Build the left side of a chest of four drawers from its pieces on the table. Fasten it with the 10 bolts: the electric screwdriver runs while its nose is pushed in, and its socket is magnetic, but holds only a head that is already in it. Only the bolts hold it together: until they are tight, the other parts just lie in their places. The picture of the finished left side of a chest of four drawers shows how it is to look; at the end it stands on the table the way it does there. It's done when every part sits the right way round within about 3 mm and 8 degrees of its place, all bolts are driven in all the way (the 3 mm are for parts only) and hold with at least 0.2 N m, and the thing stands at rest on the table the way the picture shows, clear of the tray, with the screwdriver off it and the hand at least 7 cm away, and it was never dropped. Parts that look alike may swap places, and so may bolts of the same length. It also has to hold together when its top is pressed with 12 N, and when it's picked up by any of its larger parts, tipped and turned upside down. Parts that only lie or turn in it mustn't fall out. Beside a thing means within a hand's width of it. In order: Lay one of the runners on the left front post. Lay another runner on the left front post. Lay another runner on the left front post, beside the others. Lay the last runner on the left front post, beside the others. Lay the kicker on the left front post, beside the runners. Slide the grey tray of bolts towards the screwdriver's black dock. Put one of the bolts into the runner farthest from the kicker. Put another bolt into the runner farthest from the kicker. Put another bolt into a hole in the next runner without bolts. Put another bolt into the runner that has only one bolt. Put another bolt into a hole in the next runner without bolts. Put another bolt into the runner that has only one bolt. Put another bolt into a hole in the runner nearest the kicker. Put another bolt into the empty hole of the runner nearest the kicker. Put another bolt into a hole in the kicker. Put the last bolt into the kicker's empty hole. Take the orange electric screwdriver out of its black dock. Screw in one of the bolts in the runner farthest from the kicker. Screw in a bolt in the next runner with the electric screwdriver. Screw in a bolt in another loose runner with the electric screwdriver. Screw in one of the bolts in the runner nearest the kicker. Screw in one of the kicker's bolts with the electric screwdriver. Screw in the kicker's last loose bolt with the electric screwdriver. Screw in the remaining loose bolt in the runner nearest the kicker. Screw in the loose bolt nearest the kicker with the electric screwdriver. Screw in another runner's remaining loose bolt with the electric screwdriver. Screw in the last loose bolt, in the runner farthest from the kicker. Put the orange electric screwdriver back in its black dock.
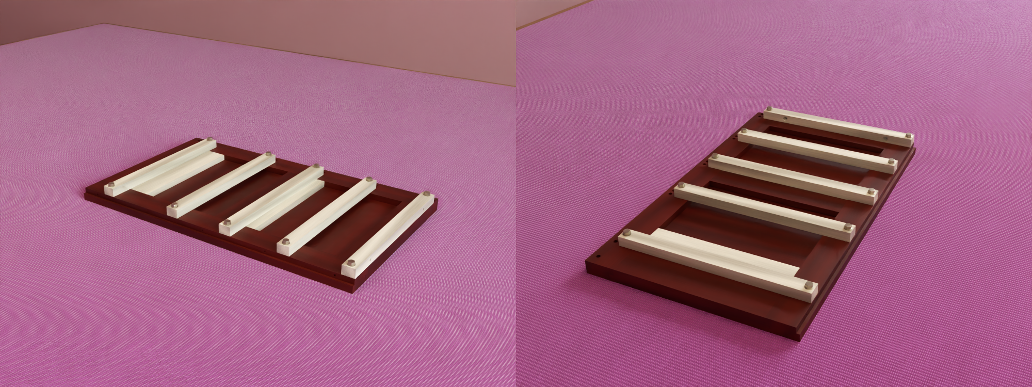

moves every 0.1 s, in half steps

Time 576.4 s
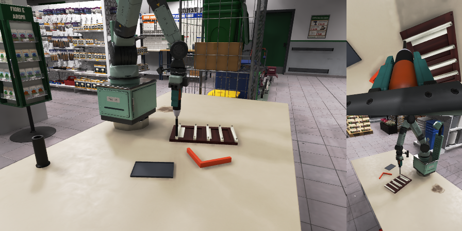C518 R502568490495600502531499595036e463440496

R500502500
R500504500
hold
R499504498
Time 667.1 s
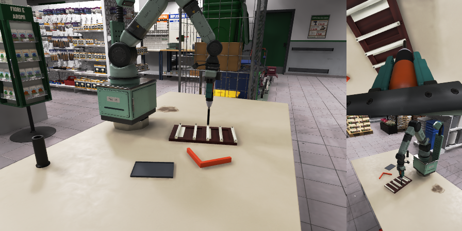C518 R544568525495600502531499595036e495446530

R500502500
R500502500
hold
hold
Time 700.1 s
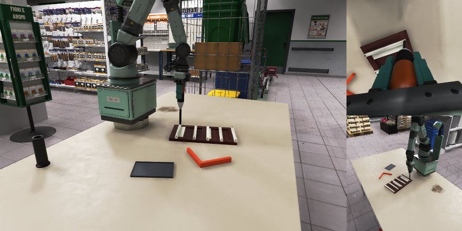C518 R508570531495600502531499595036e480436531

R499506498
hold
hold
hold
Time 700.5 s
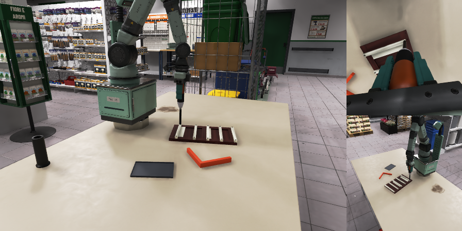C518 R508570531495600502530499595036e480436530

hold
hold
Re509504514
hold
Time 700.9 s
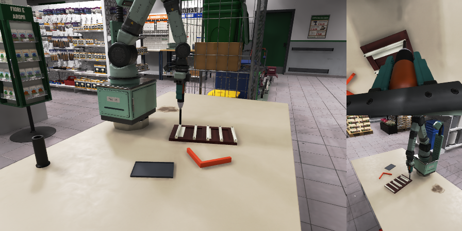C518 R508570531495600503531499595036e480436531

hold
hold
hold
hold
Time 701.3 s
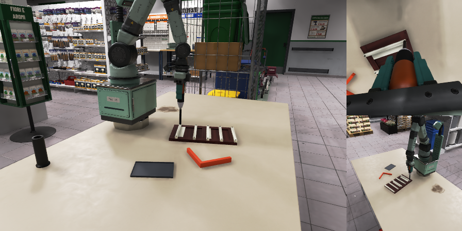C518 R508570531495600502531499595036e480436532

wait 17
R501504496501500502500
R508500485509500508500
R517498474517500514500
R523502466524500517500
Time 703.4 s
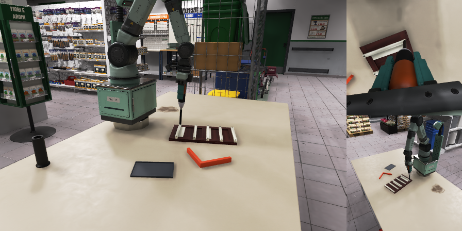C518 R510570528490599510531494595036e481437525

R527506460528500521500
R526508458529500520500
R525510460527500519500
R518506471519500513500
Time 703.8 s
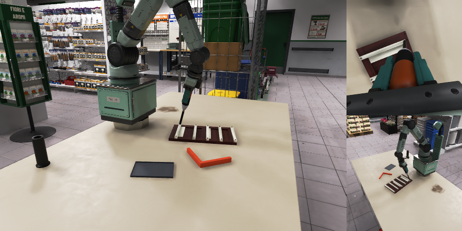C518 R515571520475592531533478592036e489447509

R510496484511500507500
R501482497501500502500
R495474504495502497500
R495478504
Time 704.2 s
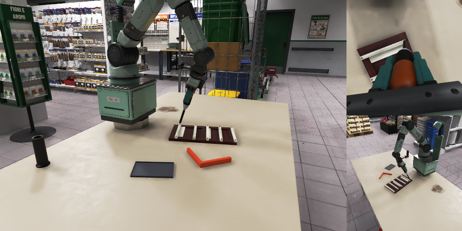C518 R516569519474591533533476591036e488447508

hold
hold
hold
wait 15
R499496498
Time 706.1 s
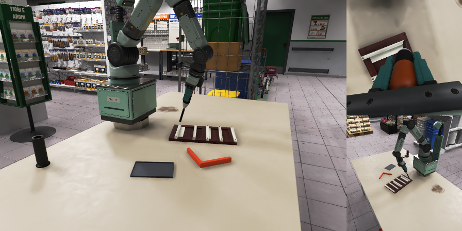C518 R515568519474591533534476591036e487446509

R495478491
R488460481
R472456452499502498500
R457460425497504499500
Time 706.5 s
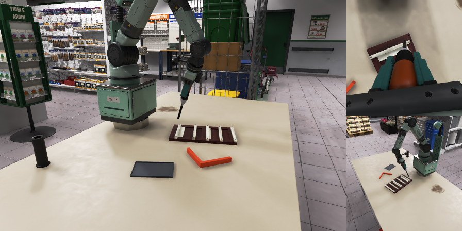C518 R512562514475591533534477591036e482442509

R446466410497506497500
R446472408495506497500
R444476402495506497500
R446480404493508498500
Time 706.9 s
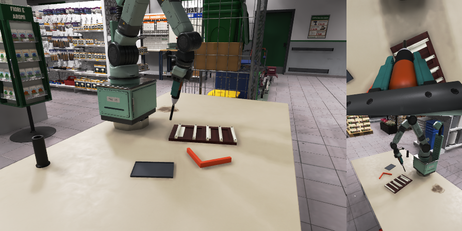C518 R499555492479593531538479590036e472438506

R443480401492510496500
R445480406492510496500
R444478404492508496500
R447478406492508496500
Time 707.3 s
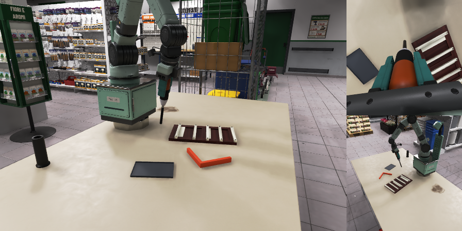C518 R488551472484595527544482588036e464437502

R442480409492510496500
R435480414492510496500
R425480423491510497500
R416480432491510499500
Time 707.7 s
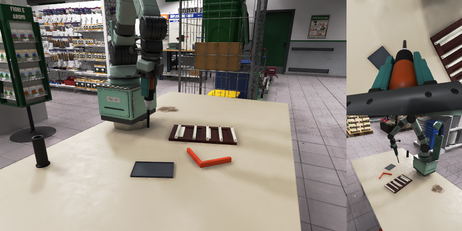C518 R473547455488597522550486586036e457437499

R407482446493510498500
R402482456492510496500
R397482468491510497500
R394480477491510499500
